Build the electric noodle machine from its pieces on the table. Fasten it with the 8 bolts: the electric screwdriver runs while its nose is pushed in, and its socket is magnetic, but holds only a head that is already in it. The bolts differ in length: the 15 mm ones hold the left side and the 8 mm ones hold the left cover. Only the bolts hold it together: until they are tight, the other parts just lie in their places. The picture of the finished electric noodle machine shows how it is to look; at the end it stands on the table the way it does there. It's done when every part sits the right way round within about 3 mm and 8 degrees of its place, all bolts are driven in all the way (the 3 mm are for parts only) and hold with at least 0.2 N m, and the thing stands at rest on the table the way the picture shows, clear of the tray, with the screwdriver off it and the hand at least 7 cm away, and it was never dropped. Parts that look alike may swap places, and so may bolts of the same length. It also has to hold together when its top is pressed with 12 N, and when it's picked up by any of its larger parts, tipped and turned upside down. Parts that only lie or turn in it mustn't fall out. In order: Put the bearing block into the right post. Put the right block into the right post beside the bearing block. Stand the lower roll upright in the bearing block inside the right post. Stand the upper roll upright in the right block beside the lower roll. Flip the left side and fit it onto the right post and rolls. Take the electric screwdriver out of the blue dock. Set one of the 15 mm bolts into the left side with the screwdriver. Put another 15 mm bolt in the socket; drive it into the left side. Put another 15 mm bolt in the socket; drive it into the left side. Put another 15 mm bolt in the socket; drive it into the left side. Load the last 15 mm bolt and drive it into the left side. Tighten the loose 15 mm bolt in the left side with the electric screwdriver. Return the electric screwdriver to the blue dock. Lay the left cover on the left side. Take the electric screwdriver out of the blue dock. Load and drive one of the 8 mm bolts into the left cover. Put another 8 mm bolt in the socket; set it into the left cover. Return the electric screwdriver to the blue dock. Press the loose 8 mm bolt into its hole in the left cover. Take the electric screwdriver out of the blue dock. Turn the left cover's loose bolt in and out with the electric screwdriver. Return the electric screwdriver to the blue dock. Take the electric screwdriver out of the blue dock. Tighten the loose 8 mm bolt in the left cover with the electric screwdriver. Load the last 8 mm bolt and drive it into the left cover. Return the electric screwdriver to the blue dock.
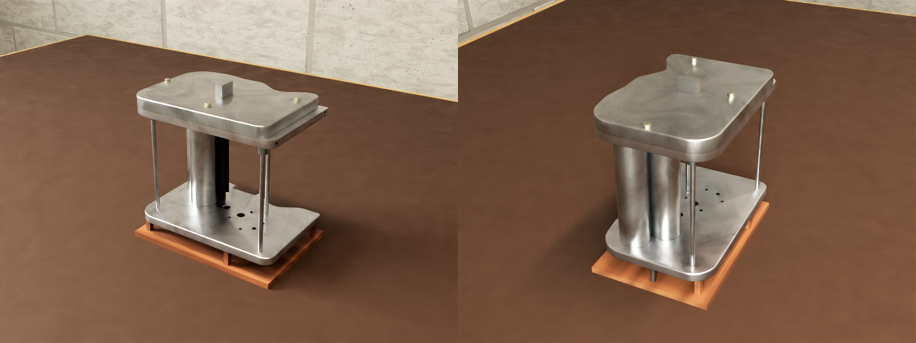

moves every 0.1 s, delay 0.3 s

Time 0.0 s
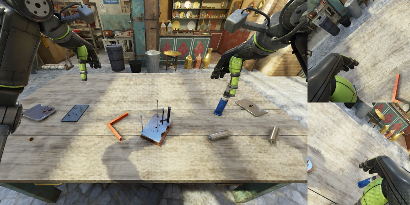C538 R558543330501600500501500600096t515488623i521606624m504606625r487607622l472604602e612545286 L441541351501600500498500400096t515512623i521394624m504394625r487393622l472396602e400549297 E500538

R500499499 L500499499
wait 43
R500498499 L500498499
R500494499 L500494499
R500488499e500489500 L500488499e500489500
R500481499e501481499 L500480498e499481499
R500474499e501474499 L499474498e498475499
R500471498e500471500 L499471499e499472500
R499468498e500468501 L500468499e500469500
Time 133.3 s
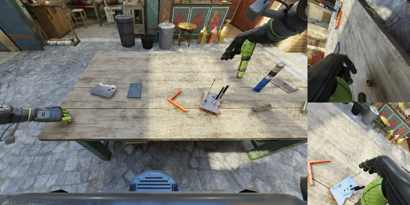C550 R571551337500600500500500600096t515488623i521606624m504606625r487607622l472604602e624544275 L380630328502589546400505494028t516483607i516423608m507456574r490460566l479461559e368558240 E500550

hold
hold
hold
hold
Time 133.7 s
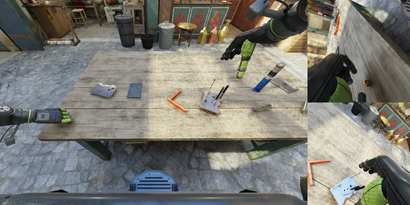C550 R571552337500600500500500600096t515488623i521606624m504606625r487607622l472604602e624544275 L380630328504587549400505501028t516483607i516423608m507456574r490460566l479461559e368559241 E500550

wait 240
L501499499499498500500
L501499500498492499500
L501498500497485498500
L501498500495478497500
L501498501493474497500
L501498501493472497500
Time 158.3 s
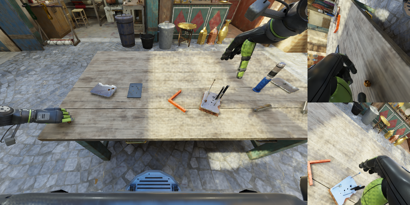C550 R571552337500600500500500600096t515488623i521606624m504606625r487607622l472604602e624544274 L380631328502588548400505496028t516483607i516423608m507456574r490460566l479461559e368558240 E500550

L500497502493471497500
L500497502493471496500
L501497502494473496500
L500497502495476497500
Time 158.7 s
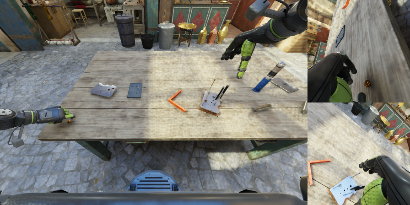C550 R571552337501600500500500600096t515488623i521606624m504606625r487607622l472604602e624544275 L380630328490592539409507460028t516483607i516423608m507456574r490460566l479461559e367551238 E500550

L500497502495478497500
L500497502496479496500
L500498501498481496500
L501498501499482495500
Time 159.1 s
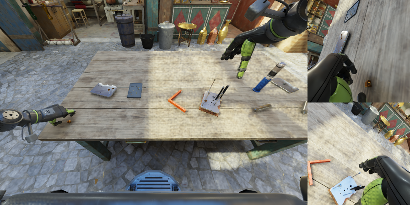C550 R571551337501600500500500600096t515488623i521606624m504606625r487607622l472604602e624544275 L379630329483595524432506427028t516483607i516423608m507456574r490460566l479461559e367546237 E500550

L500498501499482495500e500497502
L500499500499481494500
L498498500500479494500
L498499501499476494500
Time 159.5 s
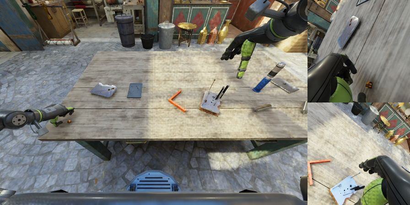C550 R571552337501600500500500600096t515488623i521606624m504606625r487607622l472604602e624544275 L379629329483597515455506411028t516483607i516423608m507456574r490460566l479461559e368541239 E500550

L498497502499473493500
L499497502500472492500
L498498501500471492500
L499500501499474493500
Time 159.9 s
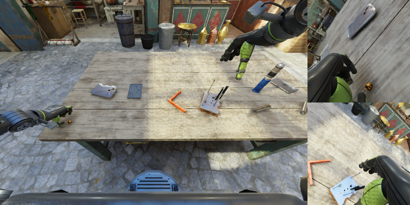C550 R571553337501600500500500600096t515488623i521606624m504606625r487607622l472604602e624545274 L379631329488599509485508401028t516483607i516423608m507456574r490460566l479461559e367545238 E500550

L499503501499479495500
L499507500500486496500
L499512499500493498500
L500514499
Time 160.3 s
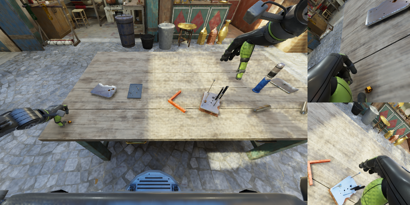C550 R571553337500600500500500600096t515488623i521606624m504606625r487607622l472604602e624545274 L378630330496600505526506404028t516483607i516423608m507456574r490460566l479461559e367550238 E500550

L500512500
L500507501
L499503502
L498499504
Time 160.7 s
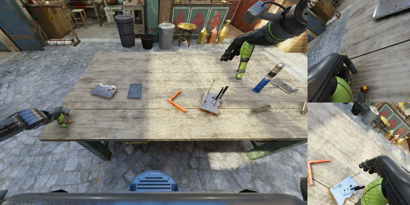C550 R571553337500600500500500600096t515488623i521606624m504606625r487607622l472604602e624545274 L378635330500600505538504408028t516483607i516423608m507456574r490460566l479461559e367556239 E500550

L498498505
L498498505
L498497505
L499492504
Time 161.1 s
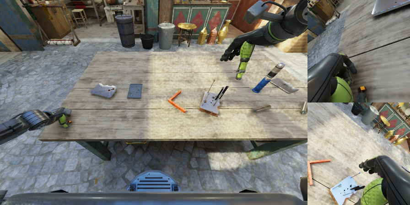C550 R571553337500600500500500600096t515488623i521606624m504606625r487607622l472604602e624545274 L377638331499600505538504408028t516483607i516423608m507456574r490460566l479461559e368560239 E500550

L500485502
L500482501
L500485500
L499490499
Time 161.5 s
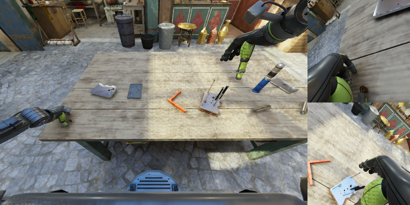C550 R571553337500600500500500600096t515488623i521606624m504606625r487607622l472604602e624545274 L377636333499600504538504408028t516483607i516423608m507456574r490460566l479461559e368561240 E500550

hold
hold
hold
hold
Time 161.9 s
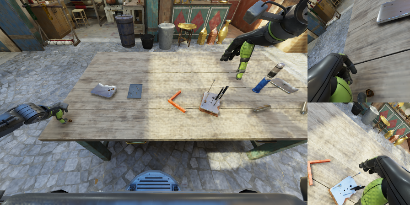C550 R571553337500600500500500600096t515488623i521606624m504606625r487607622l472604602e624545274 L376631334499600505538504408028t516483607i516423608m507456574r490460566l479461559e368557239 E500550

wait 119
L502499498500501500500t501495500i501505500
L504500495501504501500
L505502492501506501500i501505500
L506505491500507500500t500498500i500504500
L505508492500506500500i500503500
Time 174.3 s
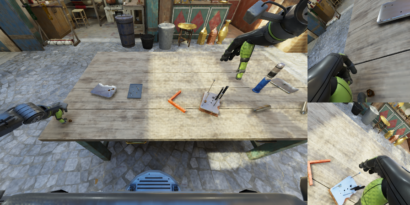C550 R571553337500600500500500600096t515488623i521606624m504606625r487607622l472604602e624545274 L376631333499600505537505407024t516481607i517426608m507456574r490460566l479461559e367556239 E500550

L505511493500505500500t500499500
L504511495500504500500t500499499i500504499m500500499
L502509497t500494498i501508497m500500497r500500497l500500498
L501506499t501491497i502510496l500500497
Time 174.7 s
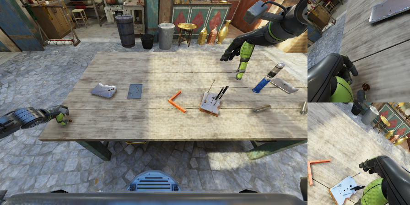C550 R571553337500600500500500600096t515488623i521606624m504606625r487607622l472604602e624545274 L378633331499600505529505404019t517477607i517431608m507456574r490460566l479461559e367553238 E500550

L500504500t500499501i499497501m500500501r500500501l500500501
Lr500500502l500500502
hold
L501499499t500502500r500500501
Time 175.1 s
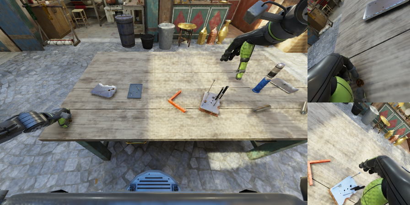C550 R571553337500600500500500600096t515488623i521606624m504606625r487607622l472604602e624545274 L379637329499600505526505403010t517472605i518438605m507456572r490460564l479461558e367555238 E500550

hold
hold
hold
hold
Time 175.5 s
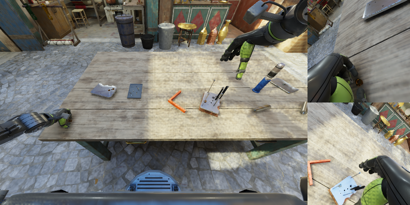C550 R571553337500600500500500600096t515488623i521606624m504606625r487607622l472604602e624545274 L379638329499600505526505403015t517474606i517432608m507456574r490460566l479461560e367556238 E500550

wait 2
Lt501495500i501505500
hold
Li501505500
Li500505500
Lt500499500i500505500
Lt500499500i499500500
Lt500497500i500498500
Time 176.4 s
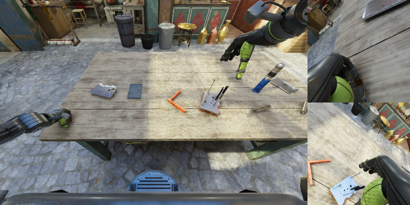C550 R571553337500600500500500600096t515488623i521606624m504606625r487607622l472604602e624545274 L379638329499600505526505403009t518470606i518436608m507456574r490460566l479461560e367556238 E500550

Lt500496500
Lt500496500
Lt500497500
Lt500497500
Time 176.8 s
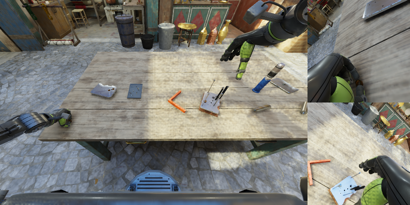C550 R571553337500600500500500600096t515488623i521606624m504606625r487607622l472604602e624545274 L379638329499600505526505403006t518468606i518438608m507456574r490460566l479461560e367556238 E500550

hold
hold
Lt500502499i500502499r500500499
Lt500500498i500504498m500500498r500499498l500500498
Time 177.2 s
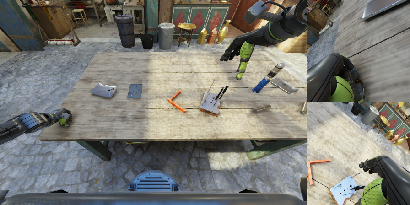C550 R571553337500600500500500600096t515488623i521606624m504606625r487607622l472604602e624545274 L379638329499600505526505403002t518464606i518437608m507456574r490460566l479461560e367556238 E500550

Li500505498m500500497r500500497
Lt500497499i501504499m500500497r500500497l501500497
Lt501496498i501504498m500500497r500500497
Lt501495498i501505498m500500497r500500497l501499498
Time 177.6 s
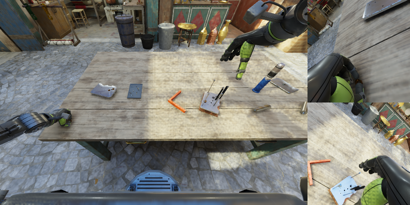C550 R571553337500600500500500600096t515488623i521606624m504606625r487607622l472604602e624545274 L379638329499600505526505403002t518464606i518438607m507456574r490460565l479461559e367556238 E500550

Lm500500497r500500497l500500498
Lt500494498m500500497r500500497l500500498
Lm500500497l500500498
Lm500500497r500499497l500499498
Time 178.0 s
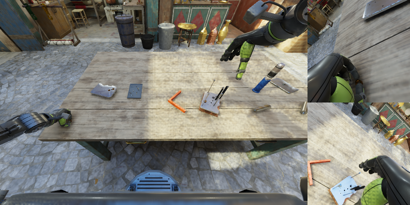C550 R571553337500600500500500600096t515488623i521606624m504606625r487607622l472604602e624545274 L379638329499600505526505403002t518465606i518439607m507456570r490460562l479460556e367556238 E500550

Li501506497m500500497l500499498
Ll500499498
Lm500499498r500499499
Ll500499499
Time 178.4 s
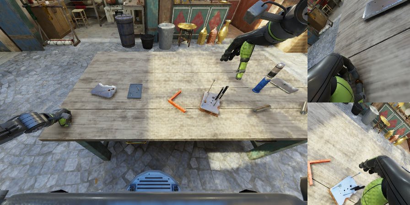C550 R571553337500600500500500600096t515488623i521606624m504606625r487607622l472604602e624545274 L379638329499600505526505403002t518465606i518439608m507456566r490460559l479460553e367556238 E500550

Lr499499499
L500498500r499499499
L500496500
L500493500501501500500t500494497r500499499
L500489500501503500500
L501485500500506500500
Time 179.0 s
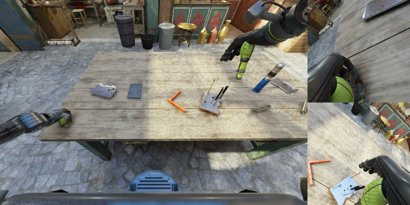C550 R571553337500600500500500600096t515488623i521606624m504606625r487607622l472604602e624545274 L379638329499600505526505403002t518465606i518439608m507455563r490458556l478458551e367556238 E500550

L501482501500510500500
L502479500500514500500
L503476499500516500500
L511476499500516500500
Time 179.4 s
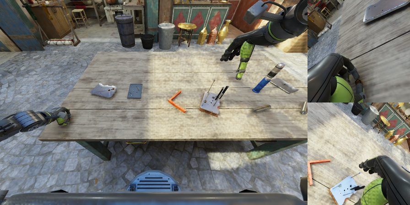C550 R571553337500600500500500600096t515488623i521606624m504606625r487607622l472604602e624545274 L379634330500600506521506402002t518465606i518439608m507455563r490457556l478458551e367552238 E500550

L519478500500516500500
L530481500500514500500
L540483501500512500500
L546484502500511500500
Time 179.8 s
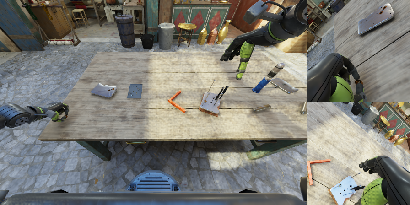C550 R571553337500600500500500600096t515488623i521606624m504606625r487607622l472604602e624545274 L382624330501600506497506400002t518465606i518439608m507455563r490457556l478458551e368541237 E500550

L549485503500511500500
L549485504500511499500
L549486503500510499500
L548485502500510500500i501505498
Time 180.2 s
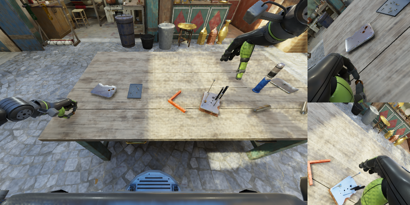C550 R571553337500600500500500600096t515488623i521606624m504606625r487607622l472604602e624545274 L397618331501600505481506402002t518465606i518439608m507455563r490457556l478458551e367544238 E500550

L548483501500511500500
L548483500500511500500
L548484499500510500500i501506497
L547485499500510500500
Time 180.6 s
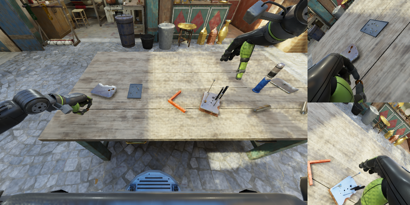C550 R571553337500600500500500600096t515488623i521606624m504606625r487607622l472604602e624545274 L417612332503600505466506406002t518465606i518439608m507455563r490457556l478458551e369564242 E500550

L547486500500510499500
L548486501500510499500
L549485503500510500500
L550484503500511500500
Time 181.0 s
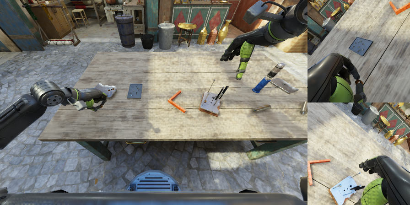C550 R571553337500600500500500600096t515488623i521606624m504606625r487607622l472604602e624545274 L438605332503600505452505413002t518464606i518439608m507455563r490457556l478458551e375578255 E500550

L550484502500511500500
L549484501500510500500
L548483502501510499500
L547483502501510499500
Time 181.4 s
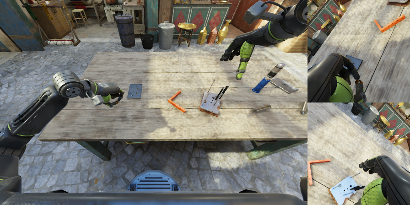C550 R571553337501600500500500600096t515488623i521606624m504606625r487607622l472604602e624545274 L459599334504600504439505421002t518464606i518439608m507455563r490457556l478458551e387586272 E500550

L547485501500510500500
L548486501500510500500
L549486501500510500500
L550485500501511499500
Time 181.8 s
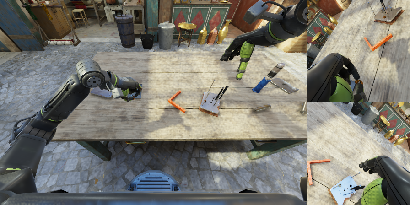C550 R571553337500600500500500600096t515488623i521606624m504606625r487607622l472604602e624545274 L480593335505600503428506431002t518464606i518439608m507455563r490457556l478458551e402586288 E500550

L550484499501511499500
L549484499500510499500
L548484498500510499500
L547484498500510499500
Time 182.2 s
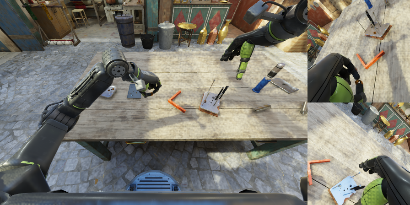C550 R571553337500600500500500600096t515488623i521606624m504606625r487607622l472604602e624545274 L501587335505600502418505444002t518464606i518439608m507455563r490457556l478458551e419582300 E500550

L546483498501510500500
L546483500501510500500
L547484501501510499500e540476506
L546485500500510499500e533467506
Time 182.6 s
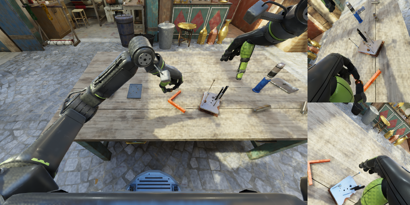C550 R571553337500600500500500600096t515488623i521606624m504606625r487607622l472604602e623545274 L522581335506600501410505457002t518464606i518439608m507455563r490457556l478458551e437576308 E500550

L543485499500510499500e528459505
L539485500501509499500e527459501
Re500499499 L536485501501508499500e529463497
L528489501500506499500e525473496
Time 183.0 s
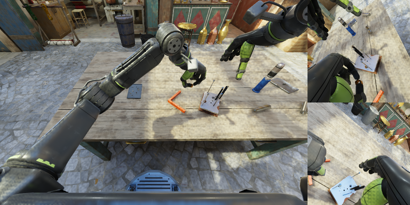C550 R571553337500600500500500600096t515488623i521606624m504606625r487607622l472604602e623545274 L543575335505600501404505471002t518464606i518439608m507455563r490457556l478458551e454565311 E500550

L518494501500504499500
L509493500
hold
hold
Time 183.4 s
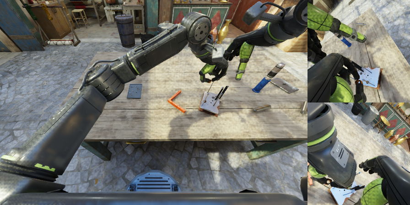C550 R571553336500600499500501600096t515488623i521606624m504606625r487607622l472604602e623545274 L558570336505600500402504483002t518464606i518439608m507455563r490457556l478458551e465550310 E500550

hold
L499499499
hold
hold
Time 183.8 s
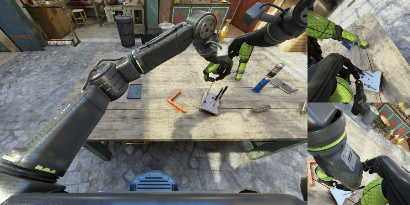C550 R570554337500600500500500600096t515488623i521606624m504606625r487607622l472604602e623545273 L561569336506600500401506484002t518464606i518439608m507455563r490457556l478458551e468549309 E500550

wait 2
B503497500
B512489500
B523479501
B534471501
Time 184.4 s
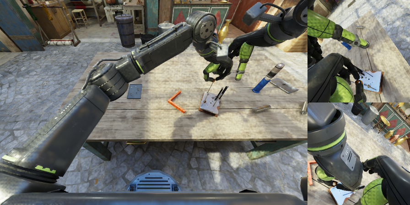C550 R570553337500600500500500600096t515488623i521606624m504606625r487607622l472604602e623545273 L561569336506600500401506484002t518464606i518439608m507455563r490457556l478458551e468549309 E500550

B541465501
B543461501
B542462501
B537468501
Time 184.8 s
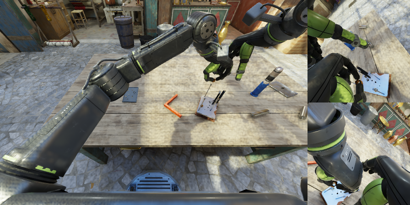C550 R572554345500600500500500600096t515488623i521606624m504606625r487607622l472604602e624546280 L562570344506600501401506484002t518464606i518439608m507455563r490457556l478458551e468550316 E500550

B528475501
B517484501
hold
hold
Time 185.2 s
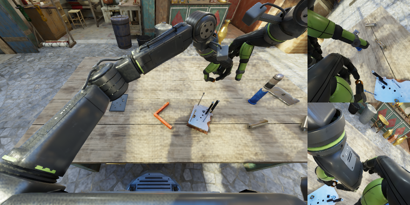C550 R572558340500600499500501600096t515488623i521606624m504606625r487607622l472604602e622549275 L562574340505600500401505484002t518464606i518439608m507455563r490457556l478458551e467553311 E500550

hold
hold
hold
hold
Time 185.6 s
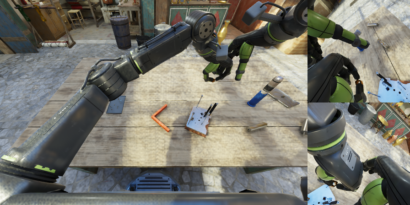C551 R567554336500600500501500600096t515488623i521606624m504606625r487607622l472604602e621545273 L558569335506600500401506485002t518464606i518439608m507455563r490457556l478458551e464550310 E500550

hold
hold
hold
hold
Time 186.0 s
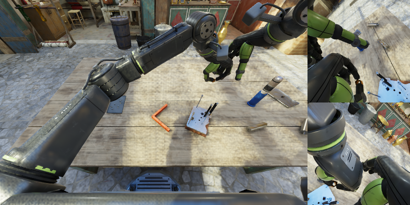C550 R568553342500600500501500600096t515488623i521606624m504606625r487607622l472604602e620544278 L559569341506600500401506485002t518464606i518439608m507455563r490457556l478458551e465548315 E500550

Lt501494496
hold
hold
Lt500494497
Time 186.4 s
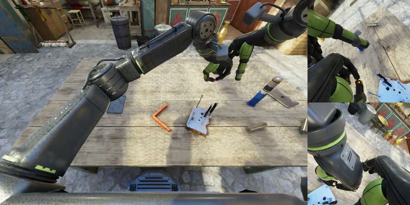C550 R568553342500600500501500600096t515488623i521606624m504606625r487607622l472604602e621544278 L559568341506600500401506485002t518464606i518439608m507455563r490457556l478458551e465548315 E500550

hold
hold
hold
hold
